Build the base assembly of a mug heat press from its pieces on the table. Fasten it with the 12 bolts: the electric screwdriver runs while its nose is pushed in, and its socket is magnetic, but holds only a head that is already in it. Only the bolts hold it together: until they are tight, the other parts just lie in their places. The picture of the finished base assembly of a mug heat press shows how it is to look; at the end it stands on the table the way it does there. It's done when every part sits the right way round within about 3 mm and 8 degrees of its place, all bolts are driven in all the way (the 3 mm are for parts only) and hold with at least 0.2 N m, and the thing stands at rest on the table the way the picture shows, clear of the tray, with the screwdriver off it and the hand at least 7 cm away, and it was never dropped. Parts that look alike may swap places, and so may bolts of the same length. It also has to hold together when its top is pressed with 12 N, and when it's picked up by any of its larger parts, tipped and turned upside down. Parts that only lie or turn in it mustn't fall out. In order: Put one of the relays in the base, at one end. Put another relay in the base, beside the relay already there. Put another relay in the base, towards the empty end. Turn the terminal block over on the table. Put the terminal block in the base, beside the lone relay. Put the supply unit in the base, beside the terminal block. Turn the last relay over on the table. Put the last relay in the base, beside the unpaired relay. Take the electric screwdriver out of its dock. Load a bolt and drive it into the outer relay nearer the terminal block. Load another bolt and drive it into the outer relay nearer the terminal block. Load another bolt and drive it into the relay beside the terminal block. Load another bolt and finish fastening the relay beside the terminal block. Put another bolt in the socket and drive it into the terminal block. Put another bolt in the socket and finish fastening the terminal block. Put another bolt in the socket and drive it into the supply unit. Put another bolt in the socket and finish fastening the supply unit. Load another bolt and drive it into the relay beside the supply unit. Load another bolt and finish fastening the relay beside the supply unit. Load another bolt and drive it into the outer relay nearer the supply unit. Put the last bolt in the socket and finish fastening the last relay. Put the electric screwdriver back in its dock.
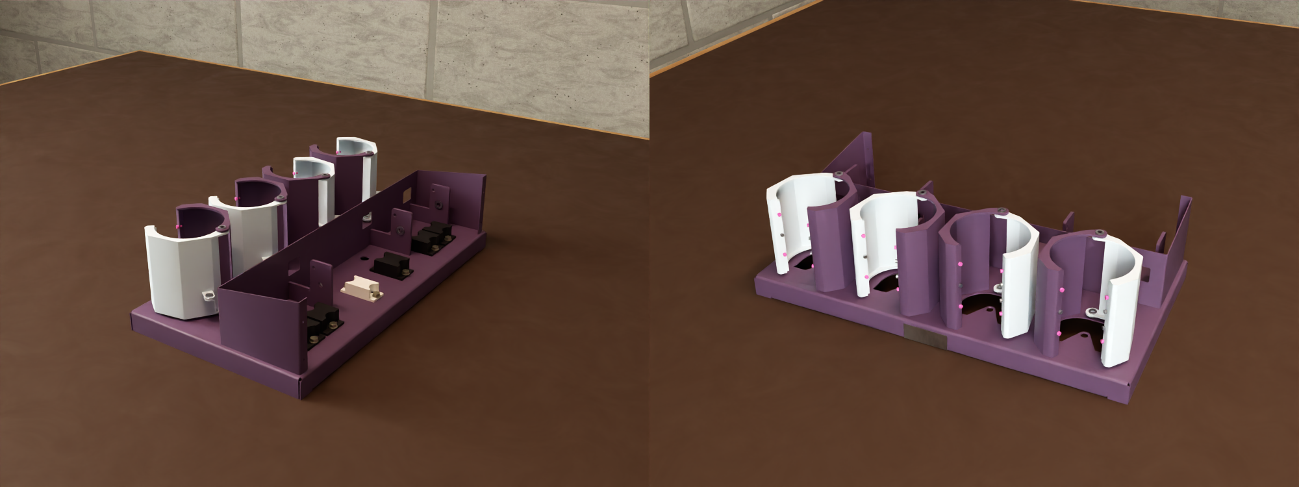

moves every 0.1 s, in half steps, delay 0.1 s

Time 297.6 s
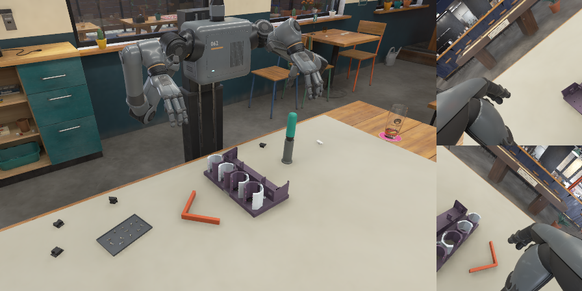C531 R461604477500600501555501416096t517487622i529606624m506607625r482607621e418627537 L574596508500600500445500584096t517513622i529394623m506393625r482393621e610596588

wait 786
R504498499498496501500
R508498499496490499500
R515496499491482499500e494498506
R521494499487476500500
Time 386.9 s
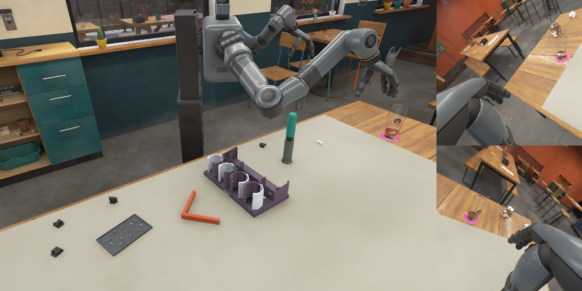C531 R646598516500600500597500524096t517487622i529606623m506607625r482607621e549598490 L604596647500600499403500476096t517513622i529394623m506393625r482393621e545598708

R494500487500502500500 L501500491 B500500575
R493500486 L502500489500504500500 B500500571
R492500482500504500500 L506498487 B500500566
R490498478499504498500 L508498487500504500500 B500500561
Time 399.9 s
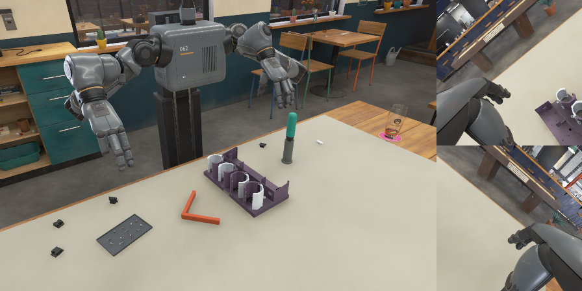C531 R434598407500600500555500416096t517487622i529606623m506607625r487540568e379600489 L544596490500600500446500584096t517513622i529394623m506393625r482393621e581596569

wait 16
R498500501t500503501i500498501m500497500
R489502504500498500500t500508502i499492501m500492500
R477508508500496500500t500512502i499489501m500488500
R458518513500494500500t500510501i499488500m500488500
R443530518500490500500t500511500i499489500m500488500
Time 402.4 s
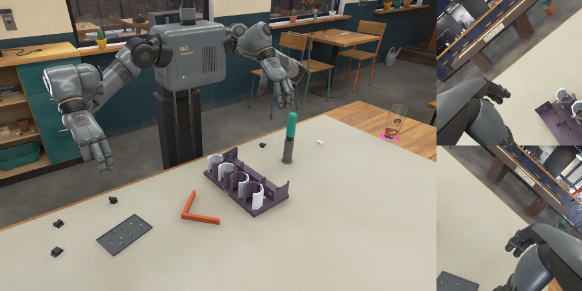C531 R417608413500600500563500422060t517507624i527583625m506584625r487540567e374607502 L544596490500600500446500584096t517513622i529394623m506393625r482393621e581596569

R417566525501484502500t500510500i500495500m500490500
R421568523502484499500t500509500i500495500m500495500
R424572524502484499500t500500499
R426574526501486502500t500509498i499492499m500494498r500500498
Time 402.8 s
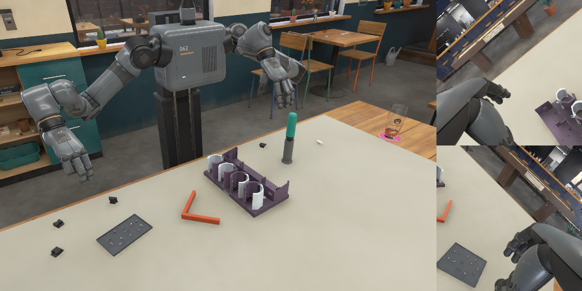C531 R399623418500600500572500431037t517519624i526574625m506572625r487540567e371611514 L544596490500600500446500584096t517513622i529394623m506393625r482393621e581596569

R428576525501486502500t501518496i499488498m500489497r500500497
R429578522500484500500t501520495i499489497m500489496r500500497
R431580522500484500500t500496502i500504501m500504502r500500501
R435582520501484502500t499488503m500508503
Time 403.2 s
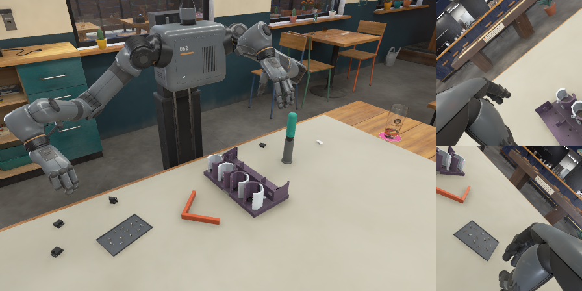C531 R381642424500600500581500441008t518537620i525561622m506562621r487540564e370613522 L544596490500600500446500584096t517513622i529394623m506393625r482393621e581596569

R441586519501486502500
R448588516500486500500r500500501
R462582511500486500500i500501500
R471572508500488500500
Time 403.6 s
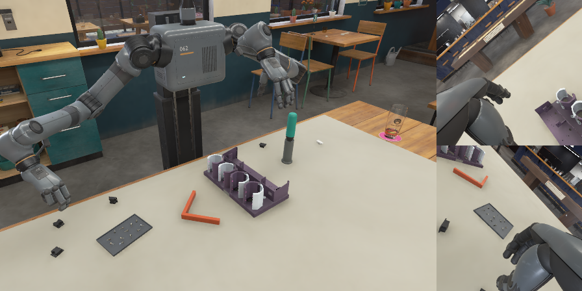C531 R370658428500600500586500449030t517523623i526570625m506570625r487540566e371614522 L544596490500600500446500584096t517513622i529394623m506393625r482393621e581596569

R483552506501492502500
R491532503499496503500
R496514501
hold
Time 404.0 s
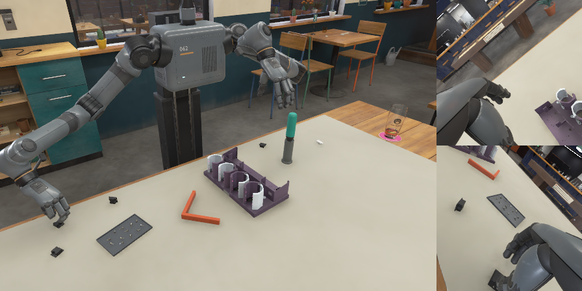C531 R365671429500600500589500455031t517523623i526570625m506570625r487540566e372614519 L544596489500600500446500584096t517513622i529394623m506393625r482393621e581596569

R502500499500500500500
hold
R500500500
hold
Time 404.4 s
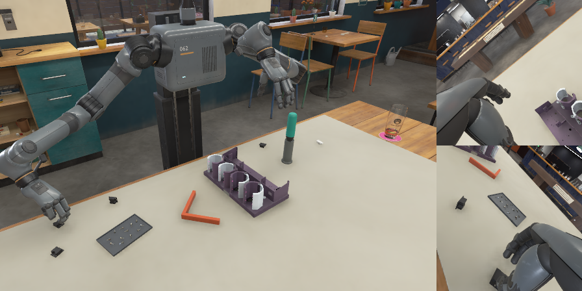C531 R365671429500600500589500455031t517523623i526570625m506570625r487540566e372615519 L544596490500600500446500584096t517513622i529394623m506393625r482393621e581596569

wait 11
R500502500
R496506499
R491514499
R491524499
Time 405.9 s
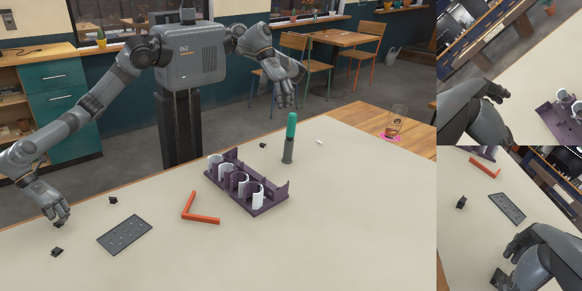C531 R365672429500600500589500455031t517523623i526570625m506570625r487540566e372615519 L544596490500600500446500584096t517513622i529394623m506393625r482393621e581596569

R493528498
R496524499
R497518499
R500512500
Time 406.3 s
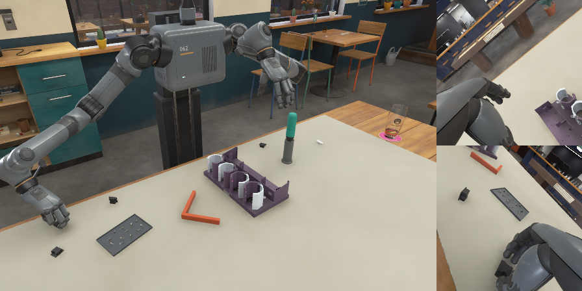C531 R363677429500600500589500455031t517523623i526570625m506570625r487540566e373615517 L544596489500600500446500584096t517513622i529394623m506393625r482393621e581596569

R499510503
hold
Rt500501500i500499500m500499500
hold
Rt500505499i500498499m500497499r500500499
Rt501509498i500496499m500496498r500500497
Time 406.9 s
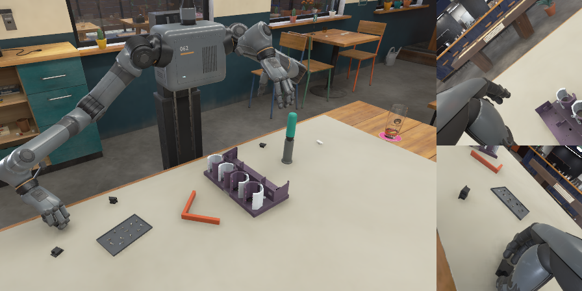C531 R363678429500600500589500455031t517523623i526570625m506570625r487540566e374615516 L544596490500600500446500584096t517513622i529394623m506393625r482393621e581596569

Rt501511498i500494499m500496498
Rm500497499r500500497
Rr500500497
R498508501t500504500i500497500m500498501r500500497
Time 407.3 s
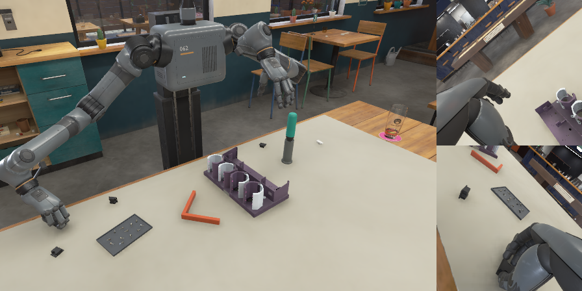C531 R363678429500600500589500455018t518531622i525566624m506565623r487540563e374615516 L544596490500600500446500584096t517513622i529394623m506393625r482393621e581596569

Ri500497500m500498500r500500497
Rt500504500i500497500m500497500r500500497
Rt500505499i500495499m500496499
Rr500501498
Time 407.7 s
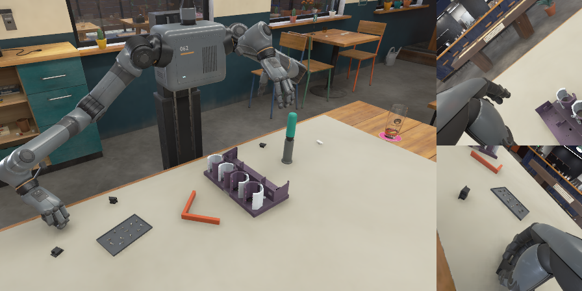C531 R363678429500600500589500455016t518533622i525565624m506565624r487540560e374615516 L544596490500600500445500584096t517513622i529394623m506393625r482393621e581596569

Rt500506499m500495499
Rr500501499
Rr500501499
Rt500506498i500495499m500494498r500501499
Rr500501499
Rr500501499
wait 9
Ri500496500
hold
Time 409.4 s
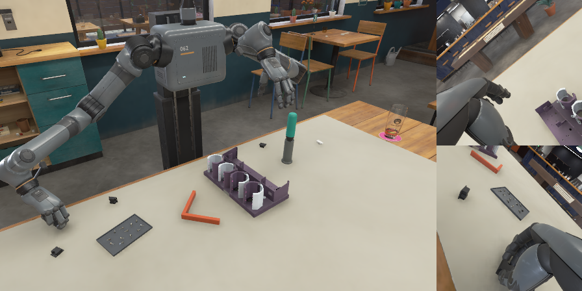C531 R363678429500600500589500455015t518533623i525564624m506564624r486543556e374615516 L544596490500600500446500584096t517513622i529394623m506393625r482393621e581596569

Rt500507498
Ri500497499
hold
hold
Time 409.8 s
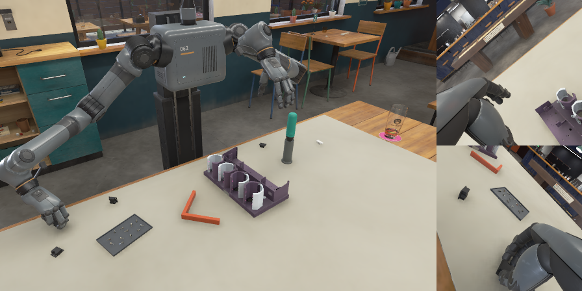C531 R364678429500600500589500455015t517532623i525563624m506564624r486543556e374615516 L544596490500600500446500584096t517513622i529394623m506393625r482393621e581596569

hold
hold
hold
Ri500496499m500495498
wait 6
R496508501
R496506501
hold
R496504501
R496502501
R496500501
R496496501
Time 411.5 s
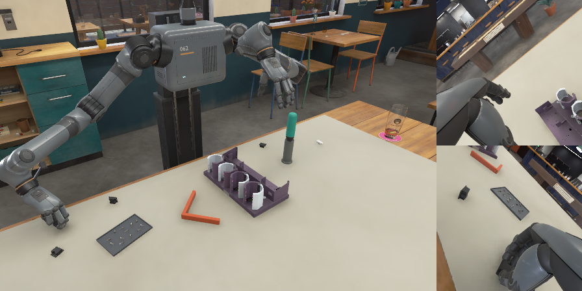C531 R363678429500600500589500455015t517532623i525563624m506564624r486543556e374615516 L544596490500600500446500584096t517513622i529394623m506393625r482393621e581596569

R499488503
R503478501500498500500
R504466501500496500500
R508452499500494500500
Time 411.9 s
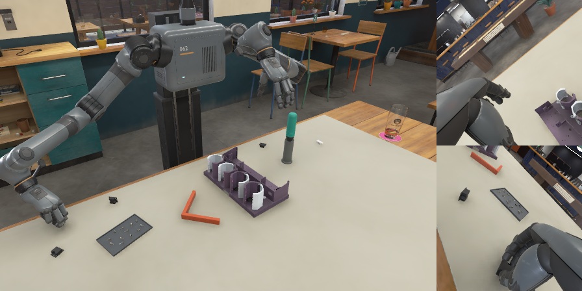C531 R363676429500600500589500455015t517532623i525563624m506564624r486543556e373615517 L544596489500600500446500584096t517513622i529394623m506393625r482393621e581596569

R515444501500492500500
R523440505502490499500
R535442505502488499500
R548448504500488500500
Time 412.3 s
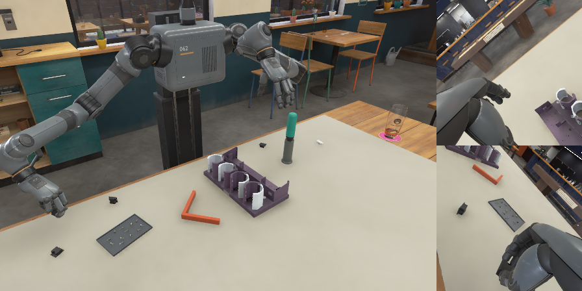C531 R366664429500600500592500461015t517532623i525563624m506564624r486543556e370613519 L544596490500600500446500584096t517513622i529394623m506393625r482393621e581596569

R560458509500488500500
R570466512502486499500
R574474512501486497500
R579480513499486498500
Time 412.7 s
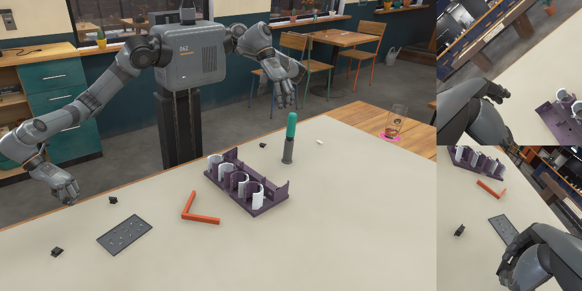C531 R379654431499600500595501470015t517532623i525563624m506564624r486543556e370613521 L544596490500600500446500584096t517513622i529394623m506393625r482393621e581596569

R582486518500486500500t502507498
R583488520500486500500
R586490521501484497500
R588492522501484497500t501507498
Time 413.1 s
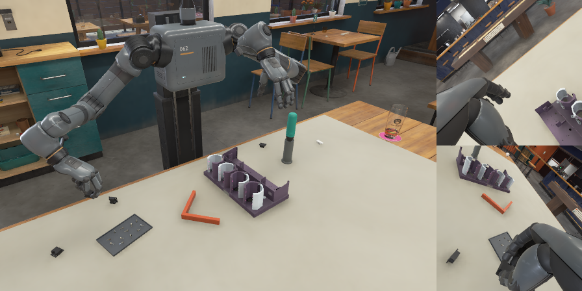C531 R397651434499600500598501480015t517532623i525563624m506564624r486543556e372615523 L544596490500600500446500584096t517513622i529394623m506393625r482393621e581596569

R587492525500486500500
R586492527500486500500
R586494527499484498500
R584494528499484498500
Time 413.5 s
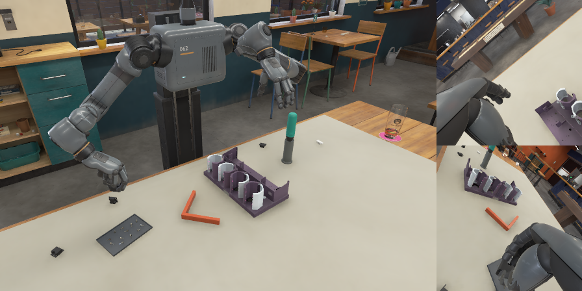C531 R416649440499600500600501491015t517532623i525563624m506564624r486543556e374617523 L544596490500600500446500584096t517513622i529394623m506393625r482393621e581596569

R583494530502486499500
R580496536502486499500
R579496538499486498500
R579496538499486498500
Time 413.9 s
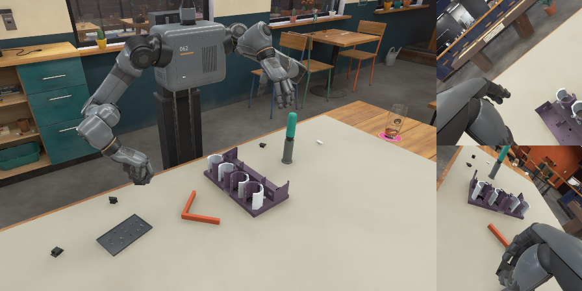C531 R434648446499600500600501503015t517532623i525563624m506564624r486543556e376619521 L544596490500600500446500584096t517513622i529394623m506393625r482393621e581596569

R580494540500484500500
R576496541500484500500e521514486
R574496542501486497500
R575496544501486497500
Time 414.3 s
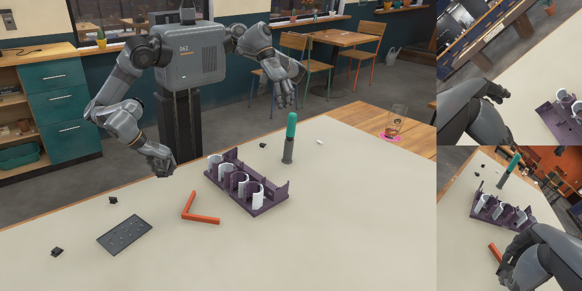C531 R453647456499600500599501516015t517532623i525563624m506564624r486543556e381622518 L544596490500600500446500584096t517513622i529394623m506393625r482393621e581597569

R573496546500486500500
R571496547500486500500
R570496548499486498500
R570498550499486498500
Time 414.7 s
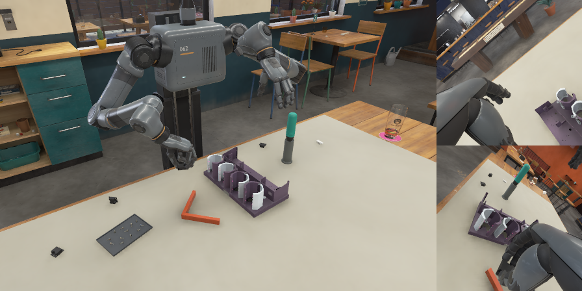C531 R469646466499600500597501526015t517532623i525563624m506564624r486543556e385624513 L544596490500600500446500584096t517513622i529394623m506393625r482393621e581597569

R566498551500486500500e533514484
R565498552500486500500
R567498553501486497500
R568498555501486497500m500496499
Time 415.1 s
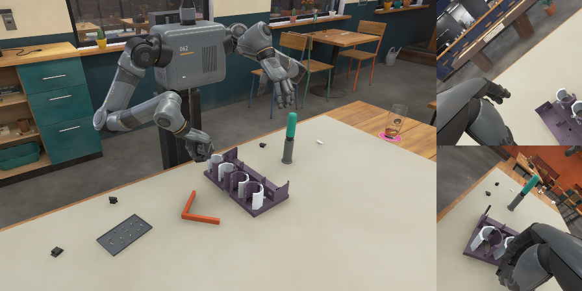C531 R482646476499600500594501535015t517532623i525563624m506564624r486543556e391626510 L544596490500600500446500584096t517513622i529394623m506393625r482393621e581596569

R566500555500486500500
R564502556500486500500
R563504559499486498500e547514490
R563508559499486498500t501508498
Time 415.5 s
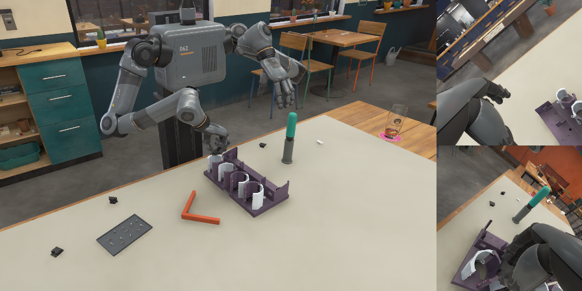C531 R497646488499600500589501545015t517532623i525563624m506564625r486543556e400628505 L544596490500600500446500584096t517513622i529394623m506393625r482393621e581596569

R560516557500486500500
R557526554500486500500m500495498
R548538547501486497500i500496499
R537548540501486497500
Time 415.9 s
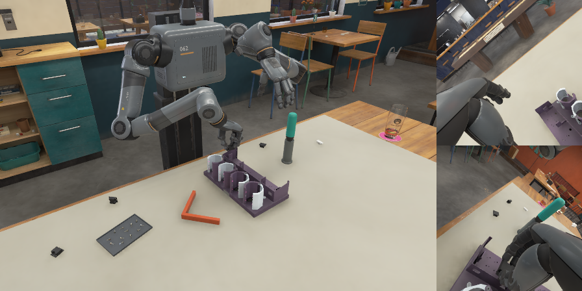C531 R511651502499600500583501556014t517532623i525563624m506564625r486543556e412631504 L544596490500600500445500584096t517513622i529394623m506393625r482393621e581596569

R528552531499488498500
R518550521500490500500e513508512
R510538511502492499500
R504526505
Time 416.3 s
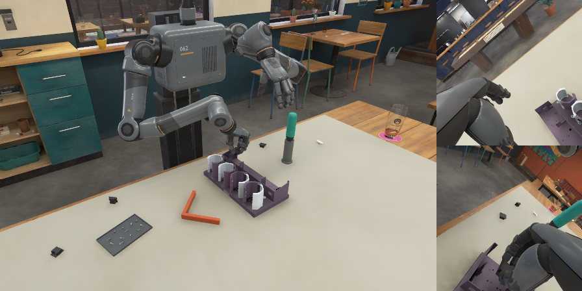C531 R517660508499600500579501562014t517532623i525563624m506564624r486543556e415632505 L544596490500600500446500584096t517513622i529394623m506393625r482393621e581596569

hold
R498504501
hold
hold
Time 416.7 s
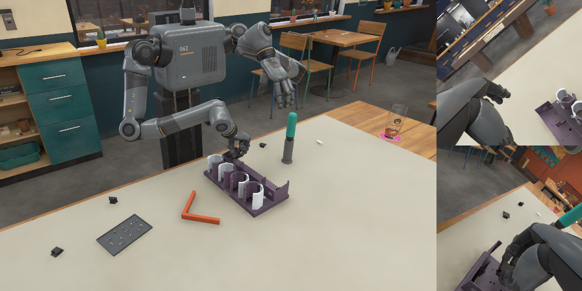C531 R517664508500600501577500563014t517532623i525563624m506563624r486543556e415632506 L544596490500600500446500584096t517513622i529394623m506393625r482393621e581596569

hold
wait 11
R500504500
R500510500
R498520501
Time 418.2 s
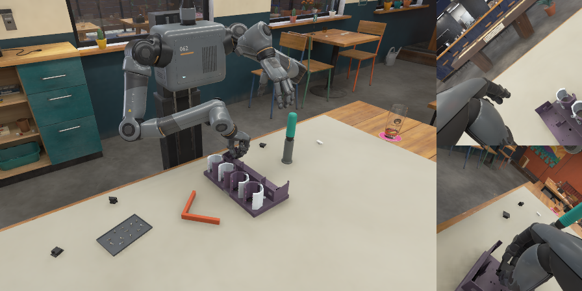C531 R517664508500600501577500563014t517532623i525563624m506563624r486543556e415632506 L544596490500600500446500584096t517513622i529394623m506393625r482393621e581596569

R498530501500502500500
R498532501
R498528501
R501520502
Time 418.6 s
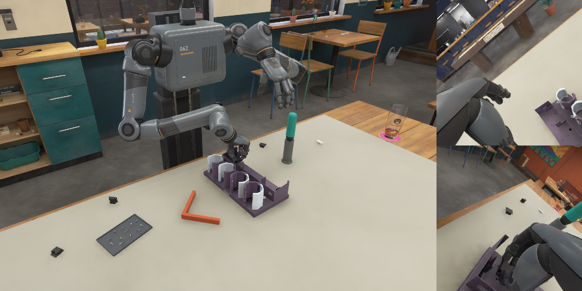C531 R517670508499600501578500563014t517532623i525563624m506563624r486543556e414633507 L544596490500600500446500584096t517513622i529394623m506393625r482393621e581596569

R500510500
R500504500
R501504497
hold
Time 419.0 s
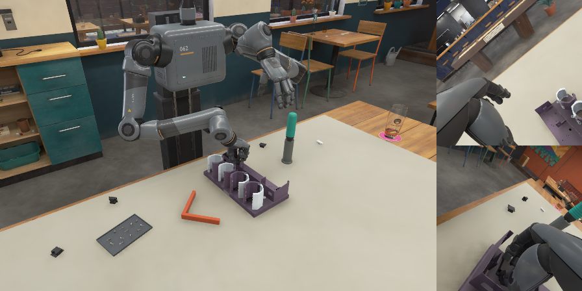C531 R517673508500600501578500563014t517532623i525563624m506563624r486543556e414633507 L544596490500600500446500584096t517513622i529394623m506393625r482393621e581596569

R501502502
R499502503
hold
R498500501
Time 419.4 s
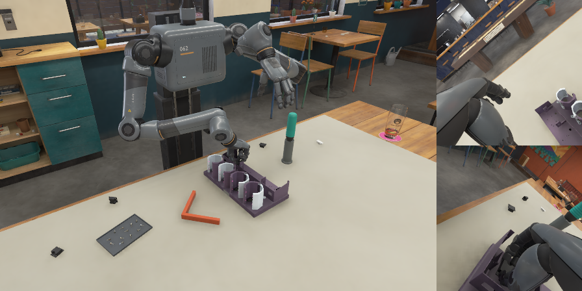C531 R517673508500600501578500563014t517532623i525562624m506563624r486543556e414633508 L544596490500600500446500584096t517513622i529394623m506393625r482393621e581596569

R497500499
R499502498
hold
R500502500
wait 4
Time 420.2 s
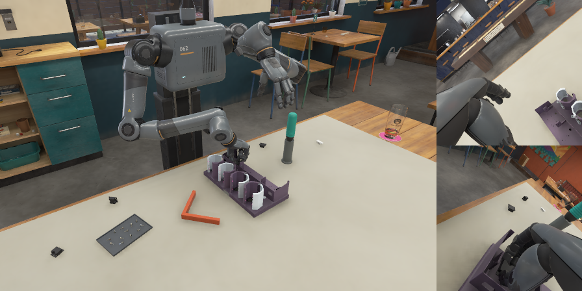C531 R517673508500600501578500563014t517532623i525563624m506563624r486543556e414633508 L544596490500600500446500584096t517513622i529394623m506393625r482393621e581596569

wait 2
Rt501506499i500498500m500496499
Rt500502500i500499500m500499500
Rt500499500i500501500m500501500
Rt500498500i500501500m500502500
Ri500501500
R501502502
Rt500498500i500502500m500502500
Rt500497500
Ri500503500
hold
Rt500497500i500503500m500501500
hold
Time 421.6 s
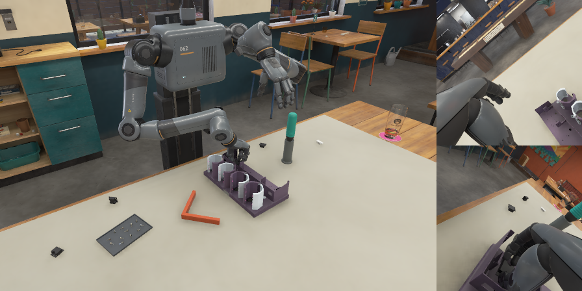C531 R517673508500600501578500563022t517529622i525567624m506567624r486543556e414633508 L544596490500600500446500584096t517513622i529394623m506393625r482393621e581596569

Rt501497500m500502500
R500500500
Rt501499501
R503498501t500497501i500501500r500498510
R503494501t499501500m500499500
R500488500t500506499i500498500m500496499r500499506
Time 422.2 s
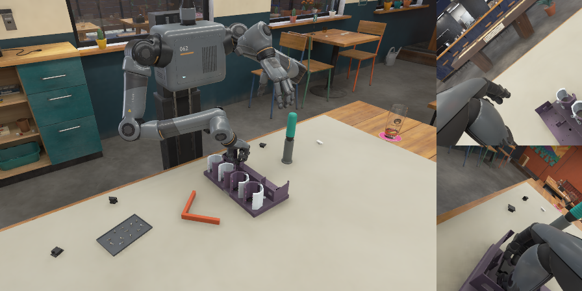C531 R517673509500600501578500563026t518526623i525568624m506568624r487541561e414633508 L544596490500600500446500584096t517513622i529394623m506393625r482393621e581596569

R500482500t500507499i500497500r500500497
R500474500r500500497
R500468500t499495501i500502501m500503501r500499503
R500466500
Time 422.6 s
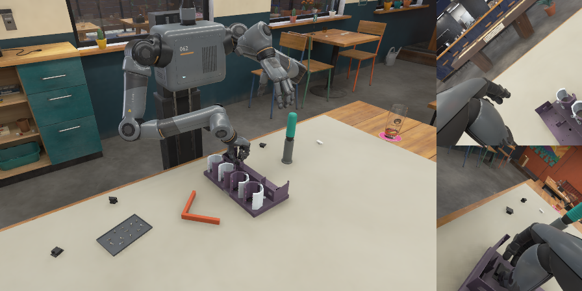C531 R517670509500600501578500563017t518532622i525566624m506565623r487541562e414633507 L544596490500600500446500584096t517513622i529394623m506393625r482393621e581596569

R500470500r500500504
R500478500
R500486500
hold
